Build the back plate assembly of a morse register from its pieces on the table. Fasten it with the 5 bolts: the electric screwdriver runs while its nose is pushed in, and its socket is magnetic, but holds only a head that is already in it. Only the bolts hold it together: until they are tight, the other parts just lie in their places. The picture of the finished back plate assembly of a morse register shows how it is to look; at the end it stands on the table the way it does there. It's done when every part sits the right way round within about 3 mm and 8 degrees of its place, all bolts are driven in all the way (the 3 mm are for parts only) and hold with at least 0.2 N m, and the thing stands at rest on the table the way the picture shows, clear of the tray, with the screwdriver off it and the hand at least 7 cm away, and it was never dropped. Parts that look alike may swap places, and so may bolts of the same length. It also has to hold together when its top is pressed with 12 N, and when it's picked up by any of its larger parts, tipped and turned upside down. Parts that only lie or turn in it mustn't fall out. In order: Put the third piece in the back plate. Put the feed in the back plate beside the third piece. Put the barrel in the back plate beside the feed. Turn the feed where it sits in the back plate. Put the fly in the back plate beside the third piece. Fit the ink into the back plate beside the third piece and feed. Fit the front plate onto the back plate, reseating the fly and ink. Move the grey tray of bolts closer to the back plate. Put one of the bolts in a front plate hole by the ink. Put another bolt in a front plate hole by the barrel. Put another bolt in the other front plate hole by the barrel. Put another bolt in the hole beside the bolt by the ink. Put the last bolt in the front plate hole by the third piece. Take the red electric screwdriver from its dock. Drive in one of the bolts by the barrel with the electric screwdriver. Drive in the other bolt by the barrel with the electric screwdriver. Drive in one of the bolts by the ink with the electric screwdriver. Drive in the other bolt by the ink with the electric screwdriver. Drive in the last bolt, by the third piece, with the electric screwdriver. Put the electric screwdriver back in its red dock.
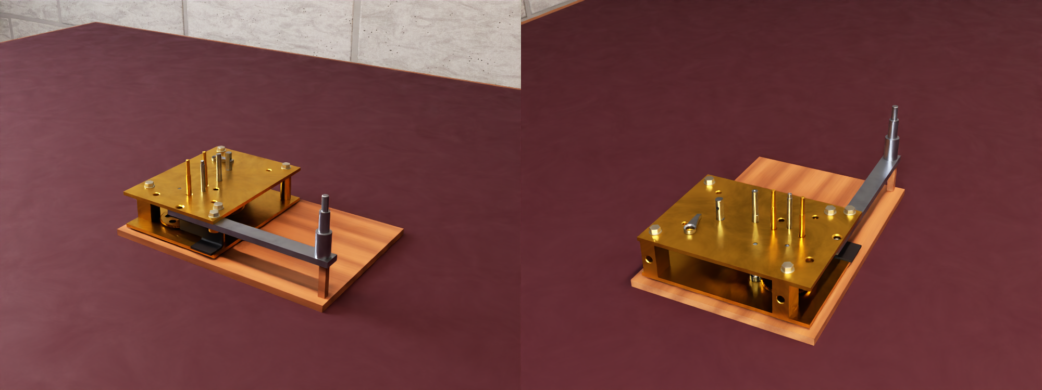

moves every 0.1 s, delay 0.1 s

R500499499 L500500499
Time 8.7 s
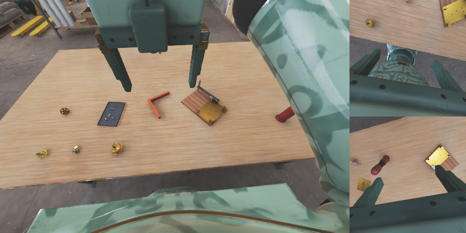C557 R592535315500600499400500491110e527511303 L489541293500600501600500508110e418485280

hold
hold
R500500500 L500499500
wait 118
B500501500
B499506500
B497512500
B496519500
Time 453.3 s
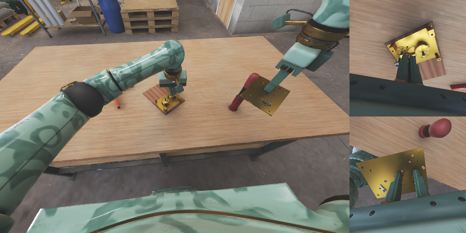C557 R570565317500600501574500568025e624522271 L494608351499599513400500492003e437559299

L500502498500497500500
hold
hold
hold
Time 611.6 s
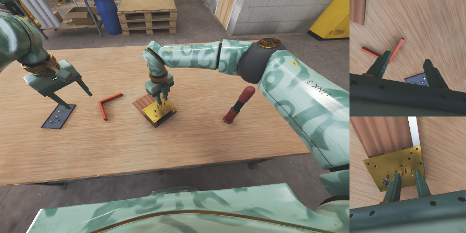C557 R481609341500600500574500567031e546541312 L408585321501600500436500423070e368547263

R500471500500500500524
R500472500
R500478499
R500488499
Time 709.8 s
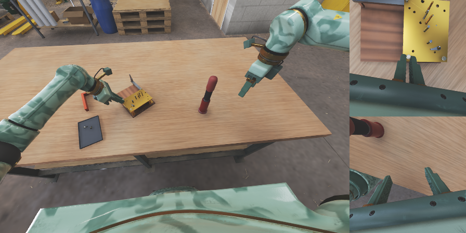C557 R568586335500600501574500567070e618526282 L429617348538589526554502416008e382575267

hold
hold
hold
hold
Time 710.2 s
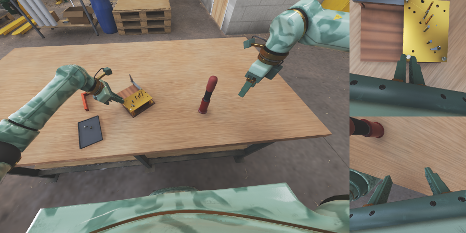C557 R568586335500600501574500567070e618526282 L429617348538589526554502416008e382575267

hold
hold
hold
hold
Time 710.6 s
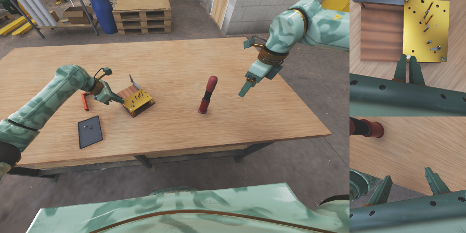C557 R568586335500600501574500567070e618526282 L429617348538589526554502416008e382575267

hold
L500500499500500500515
L500500499500500500506
hold
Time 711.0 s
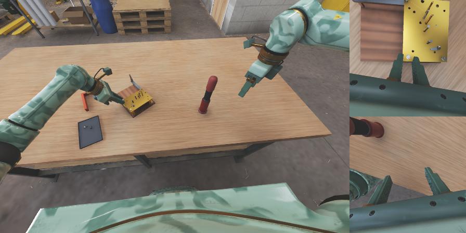C557 R568586335500600501574500567070e618526282 L429617348538589526554502416023e382575267

hold
L500499500
L500497500
L499494499
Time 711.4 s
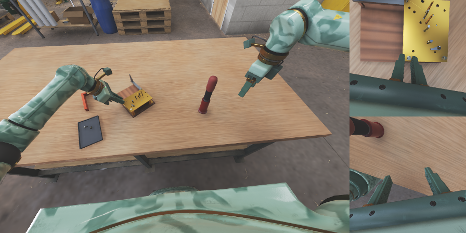C557 R568586335500600501574500567070e618526282 L429617348538589526554502416014e382575267

L498490498
L497486497500500500512
L497484497
L497484497
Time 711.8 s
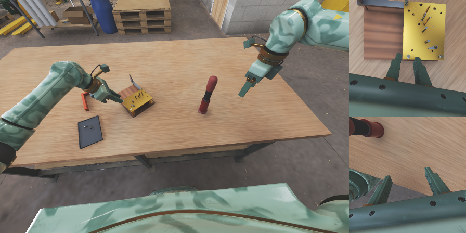C557 R568586335500600501574500567070e618526282 L428613348537589526554503416026e381573267

L498487498
L499492499
hold
L500499499
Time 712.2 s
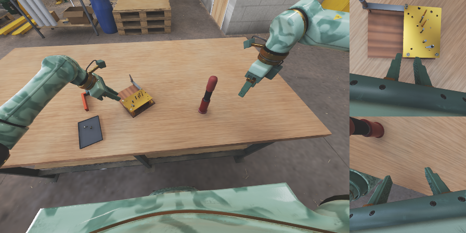C557 R568586335500600501574500567070e618526282 L427608347537589526554503416026e380571267

hold
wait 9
L498500498499497498500
L496500497497492496500
L491500493494483493500
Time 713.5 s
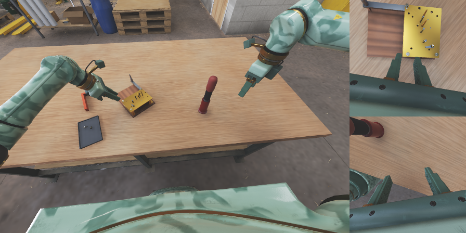C557 R568586335500600501574500567070e618526282 L426608347538588526556500417026e379571266

L487501489490475490500
L484502486487469487500
L482502484485464484500
L481502484484463483500
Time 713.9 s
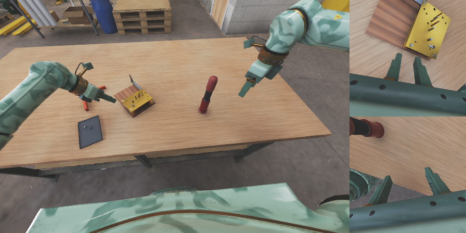C557 R568586335500600501574500567070e618526282 L421609342542586528582478446026e375570260

L481502484483463482500
L480502484482463482500
L480502484481463482500
L480502484480464482500
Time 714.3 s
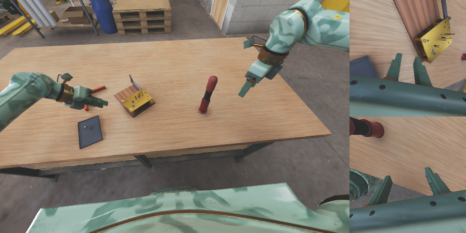C557 R568586335500600501574500567070e618526282 L412610335547583531586449505026e368566250

L480502483480465481500
L480502483480465481500
L481502483479466481500
L481502483478467481500
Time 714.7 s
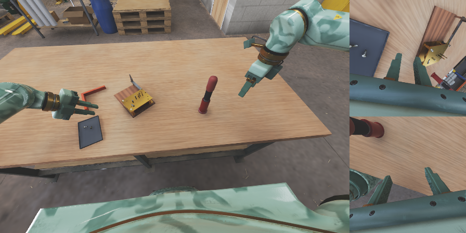C557 R568586335500600501574500567070e618526282 L404611329552578533552439560026e363560240

L480502484478467481500
L480502484477467481500
L480502483476467480500
L481502484477469480500
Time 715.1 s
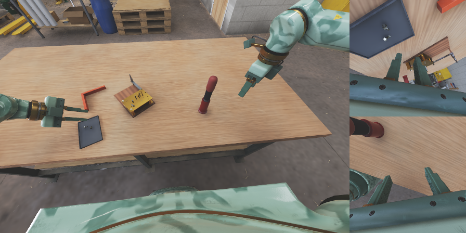C557 R568586335500600501574500567070e618526282 L395612322557574535498459591026e360554233

L482504485478472481500
L485507487482477485500
L489510490486483489500
L493511494492490493500
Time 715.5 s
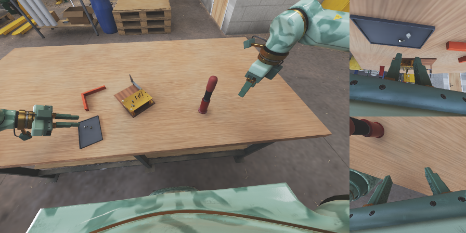C557 R568586335500600501574500567070e618526282 L388615316562570537456492589026e359549229

L497509498496496497500
L499506499
L500502499500500500500
hold
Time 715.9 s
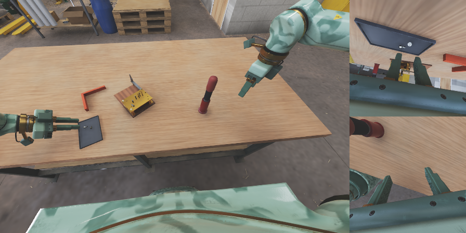C557 R568586335500600501574500567070e618526282 L387618315563569536450500587026e359550229

hold
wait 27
L500500500500500500491
L501501500
L502503501
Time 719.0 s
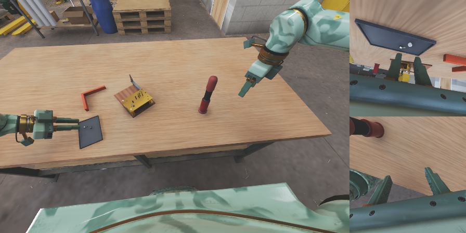C557 R568586335500600501574500567070e618526282 L387618315563569537450500587021e359550229

L503506501
L503508502
L503510501
L504511501
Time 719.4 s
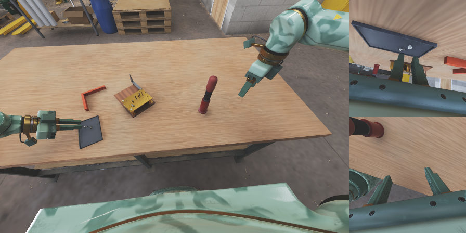C557 R568586335500600501574500567070e618526282 L388621315563569536450500587017e359552230

L503510501
L501507501
L500504500
L500502500
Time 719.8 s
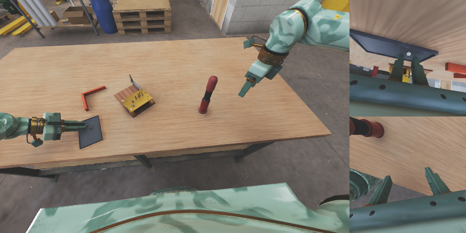C557 R568586335500600501574500567070e618526282 L389625316563569536450500587017e360555231

hold
hold
L500499500500499500483
hold
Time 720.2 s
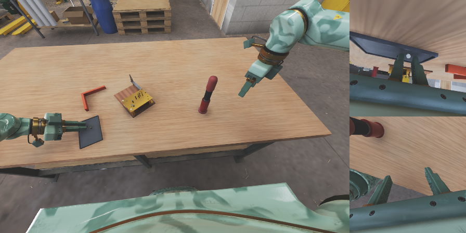C557 R568586335500600501574500567070e618526282 L389625316563569536450500587017e360556231

L500500499
hold
hold
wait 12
L500497500
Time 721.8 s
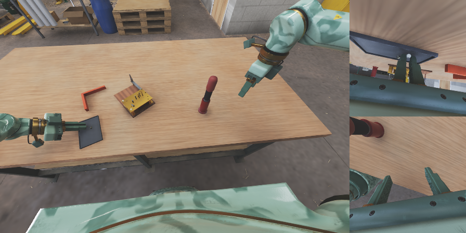C557 R568586335500600501574500567070e618526282 L389625316562569537449500586008e360555231

L500492500
L501485500501501501500
L503477501503503502500
L507474505506507504500
